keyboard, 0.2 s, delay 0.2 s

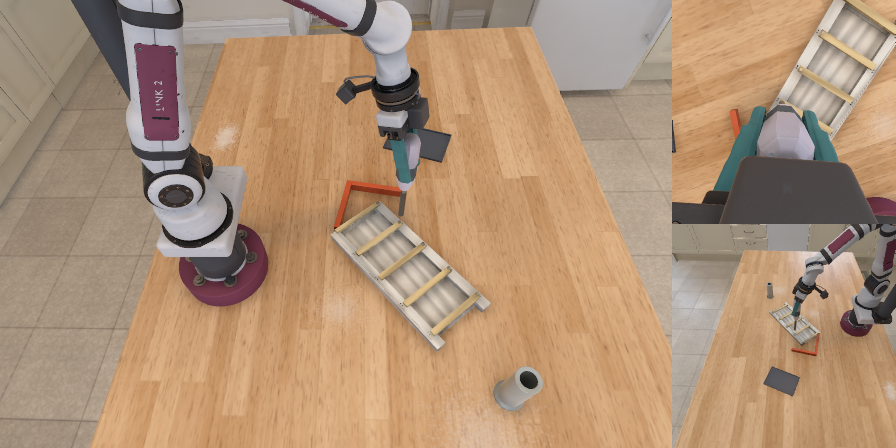R 96 529 480, 20 97 -10, -46 0 -89, 33. Camera 1489, -5 82 57, 100 6 0

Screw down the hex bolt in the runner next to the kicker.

> x10
